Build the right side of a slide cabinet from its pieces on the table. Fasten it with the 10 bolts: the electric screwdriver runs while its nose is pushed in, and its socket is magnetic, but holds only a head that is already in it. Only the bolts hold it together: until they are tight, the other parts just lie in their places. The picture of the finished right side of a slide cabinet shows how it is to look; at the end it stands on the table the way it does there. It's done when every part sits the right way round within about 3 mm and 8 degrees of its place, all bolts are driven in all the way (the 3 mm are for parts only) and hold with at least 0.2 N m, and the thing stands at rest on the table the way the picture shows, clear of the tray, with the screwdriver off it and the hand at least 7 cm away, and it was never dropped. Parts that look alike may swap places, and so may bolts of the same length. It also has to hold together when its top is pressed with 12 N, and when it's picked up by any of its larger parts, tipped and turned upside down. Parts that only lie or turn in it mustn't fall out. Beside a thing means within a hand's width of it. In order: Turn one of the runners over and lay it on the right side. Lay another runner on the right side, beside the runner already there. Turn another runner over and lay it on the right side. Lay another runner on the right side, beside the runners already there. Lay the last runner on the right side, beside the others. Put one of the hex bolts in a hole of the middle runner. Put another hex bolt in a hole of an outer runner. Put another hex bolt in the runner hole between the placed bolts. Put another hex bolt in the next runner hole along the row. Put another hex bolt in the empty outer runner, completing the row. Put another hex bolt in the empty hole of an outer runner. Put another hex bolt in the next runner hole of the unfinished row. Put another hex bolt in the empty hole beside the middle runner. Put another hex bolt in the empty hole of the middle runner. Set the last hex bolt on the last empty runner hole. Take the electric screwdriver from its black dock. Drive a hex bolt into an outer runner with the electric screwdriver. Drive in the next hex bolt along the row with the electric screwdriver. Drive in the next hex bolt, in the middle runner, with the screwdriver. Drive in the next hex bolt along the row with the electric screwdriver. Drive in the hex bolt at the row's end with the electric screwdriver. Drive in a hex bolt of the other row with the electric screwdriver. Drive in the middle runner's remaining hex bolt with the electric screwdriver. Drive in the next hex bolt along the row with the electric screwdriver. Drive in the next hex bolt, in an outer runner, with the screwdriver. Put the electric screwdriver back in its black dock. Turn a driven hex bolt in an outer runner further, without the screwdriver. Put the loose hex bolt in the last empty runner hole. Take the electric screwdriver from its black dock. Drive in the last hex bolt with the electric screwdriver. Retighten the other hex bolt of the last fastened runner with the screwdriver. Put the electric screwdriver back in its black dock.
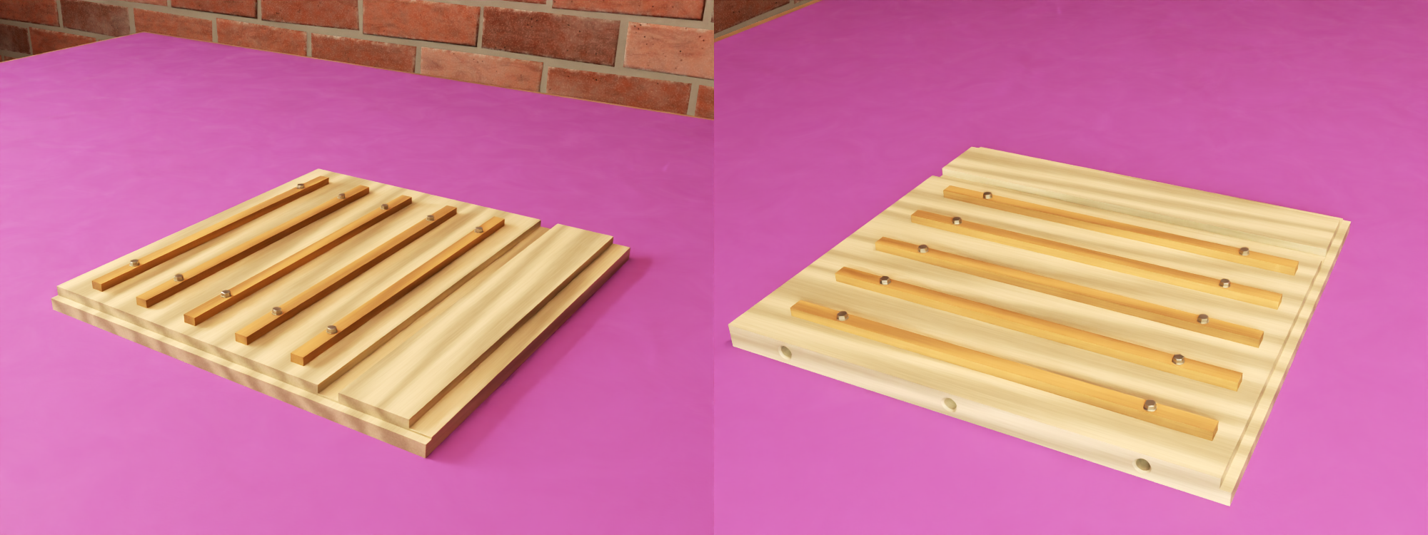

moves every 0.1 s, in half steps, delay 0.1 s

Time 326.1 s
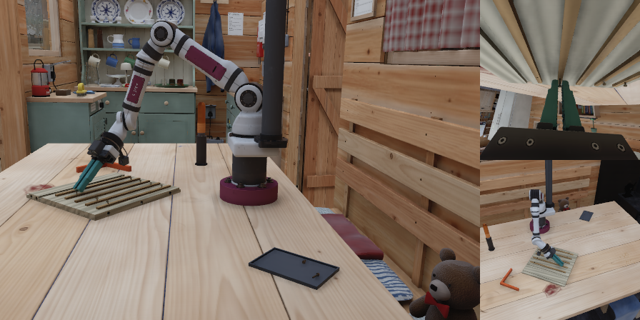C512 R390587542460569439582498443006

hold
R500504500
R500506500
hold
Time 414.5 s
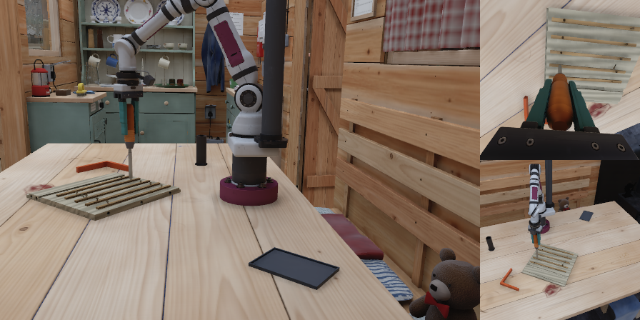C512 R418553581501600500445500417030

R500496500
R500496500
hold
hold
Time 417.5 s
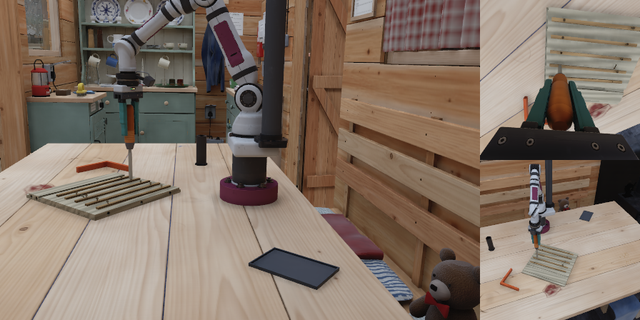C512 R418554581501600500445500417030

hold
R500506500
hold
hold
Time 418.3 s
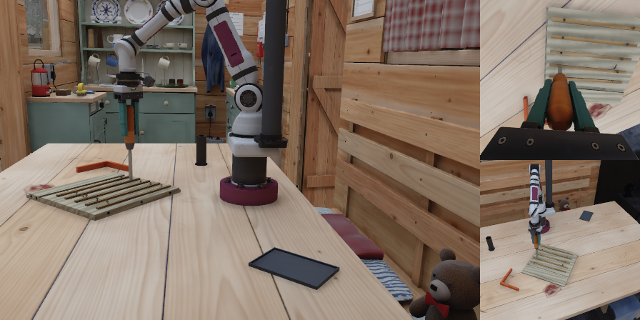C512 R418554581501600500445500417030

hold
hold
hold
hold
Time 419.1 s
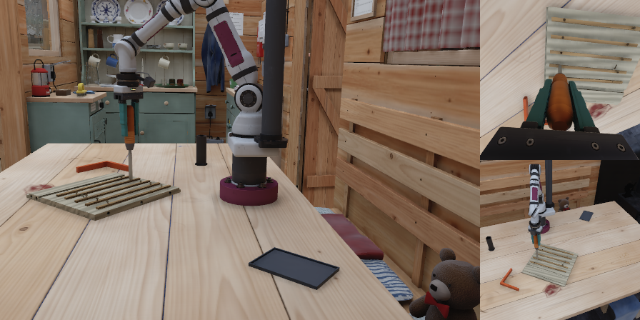C512 R418554581501600500445500417030

hold
hold
hold
R500506500
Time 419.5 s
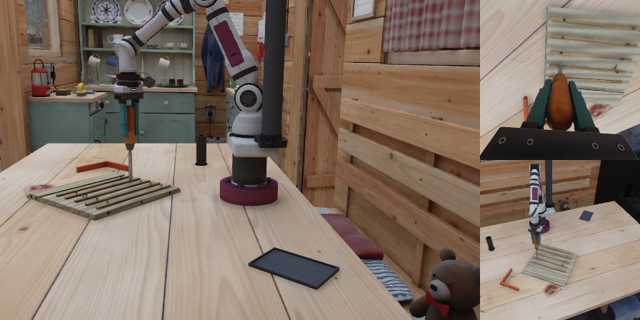C512 R418554581501600500445500417030

hold
R500506500
hold
hold
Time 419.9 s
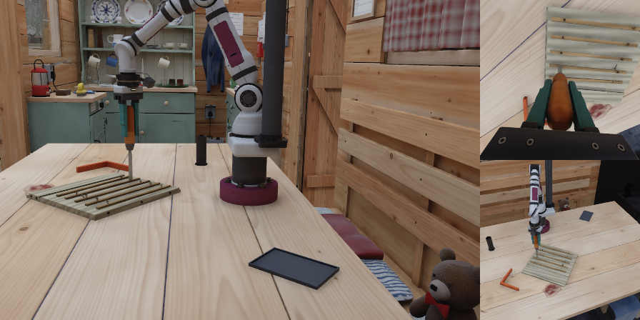C512 R418554581501600500445500417030

hold
hold
hold
R500506500
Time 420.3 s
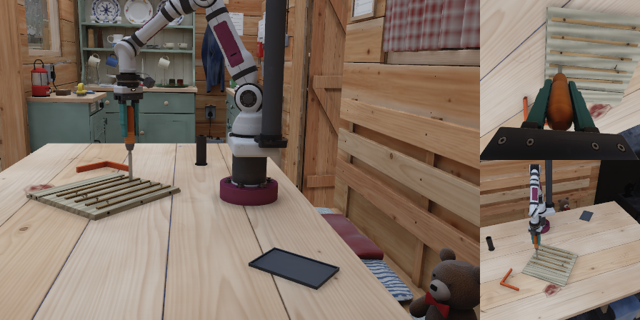C512 R418555581501600500445500417030

hold
hold
hold
hold
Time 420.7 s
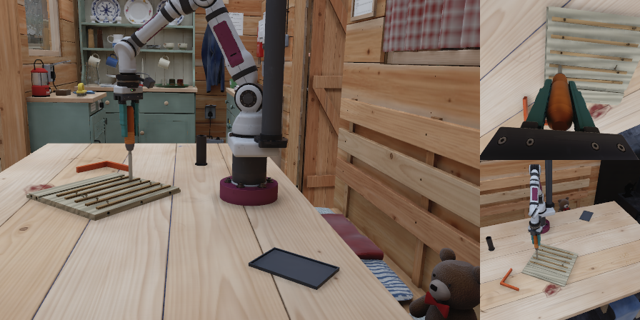C512 R418555581501600500445500417030

hold
R500504500
R500500500
R500496500
R500496500
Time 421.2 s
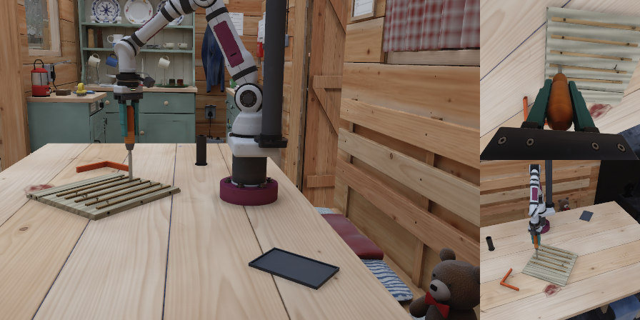C512 R418554581501600500445500417030

R500496500
R500494500
R500492500
R500490500
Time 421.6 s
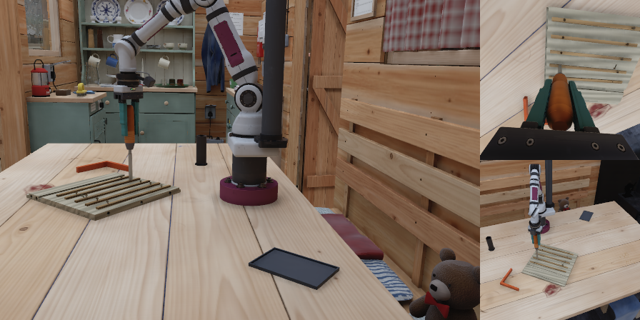C512 R418554581501600500445500417030

R500488500
R499490498
R501492497
R503488497
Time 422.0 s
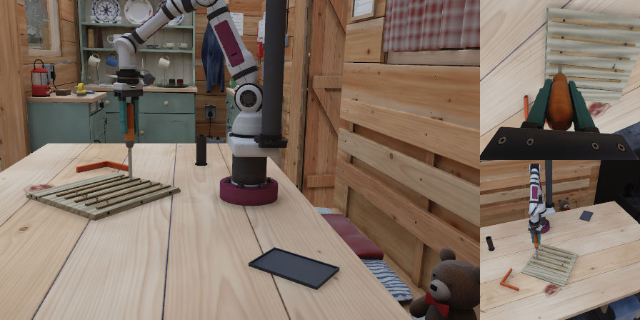C512 R418552580501600500445500417030

R506486495
R515484489
R524486485
R527492481499500498500
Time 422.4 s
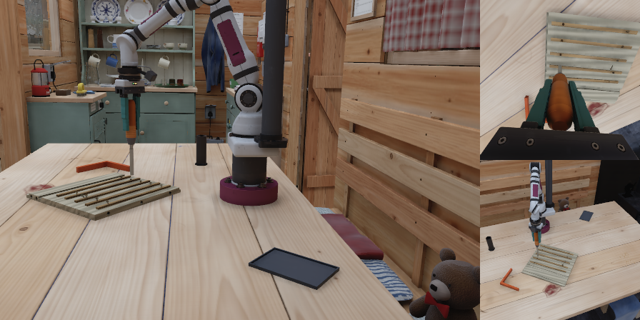C512 R420549579500600500445500417030

R524496480
R518498485
R510500493
hold
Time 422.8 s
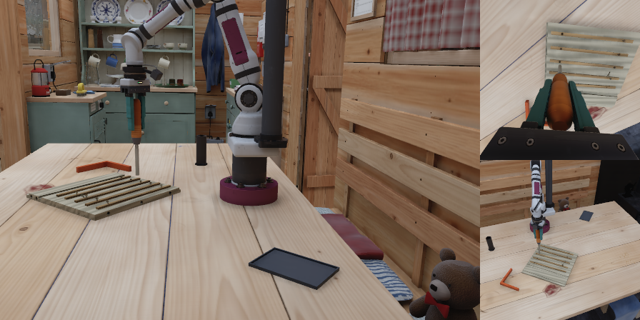C512 R425549576501600500445500417030

hold
R500498500
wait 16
R504502498
R507504497
R509504496
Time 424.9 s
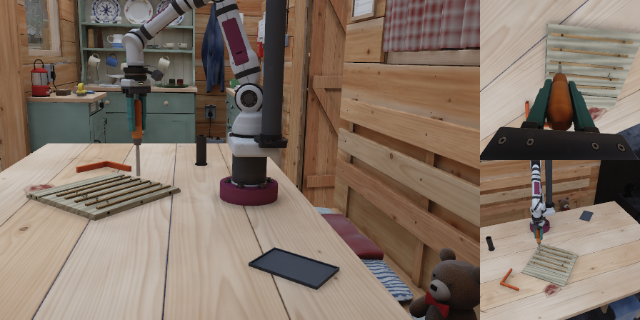C512 R425550575501600500445500417030

R509504496
R508504494
R505506498
R502506499
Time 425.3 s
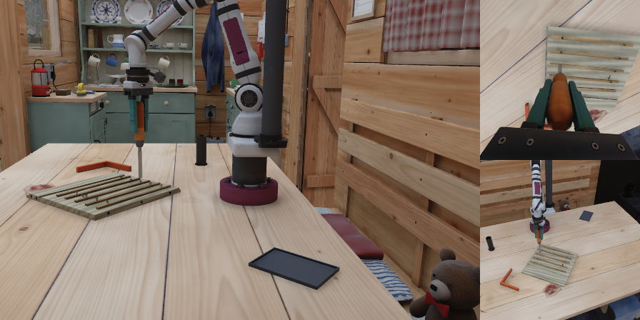C512 R427551574501600500445500417030

R500506500
R500504500
R500502500
R498502501
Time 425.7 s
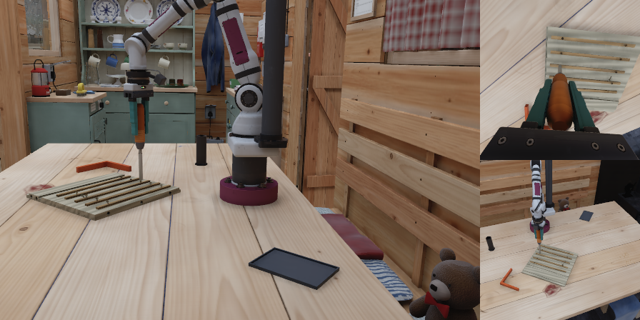C512 R427552574501600500445500417030

hold
R500502500
R500502500
R500504500
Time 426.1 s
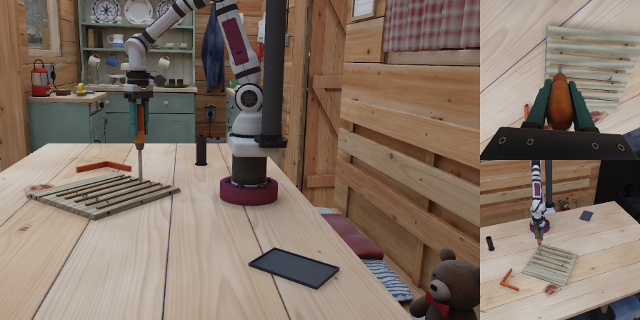C512 R427553574501600500445500417030

hold
R500504500
R500504500
hold
